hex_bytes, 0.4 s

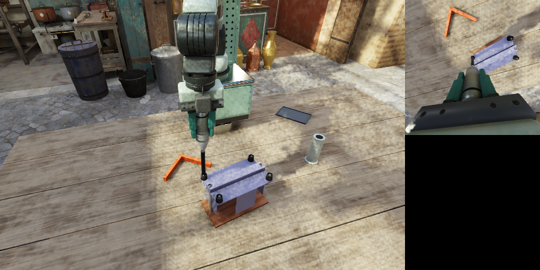R -10 333 460, 0 100 0, 99 0 14, 33. Camera 618, -2 60 80, 100 3 0

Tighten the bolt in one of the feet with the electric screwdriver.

80C7FF84F800800800FF1
